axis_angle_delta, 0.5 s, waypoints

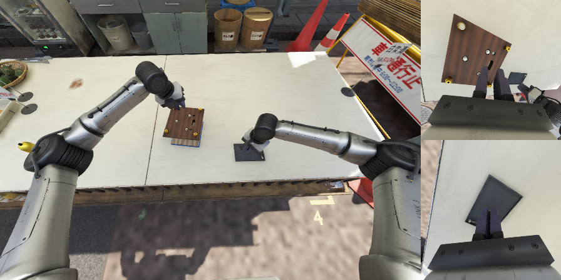R 474 -192 73, -6 11 -99, 76 65 3, 4. L 628 108 215, 21 -30 -93, 8 -95 32, 15. Base. Head -2 63. Camera 223 -3 670, 45 -2 -89, -4 -100 0

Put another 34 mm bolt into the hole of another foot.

right position: 1.9 3.8 4.0; rotation: 0.08 0.16 -0.98 54.4; gripper: 0.4
left position: -8.3 -6.2 3.5; rotation: -0.91 -0.36 0.21 24.6
